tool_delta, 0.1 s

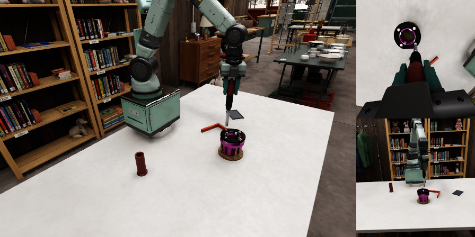R 216 320 782, 0 100 -1, -99 1 12, 34. Camera 628, -1 50 87, 100 3 0

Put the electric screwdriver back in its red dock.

R529531481500500500466
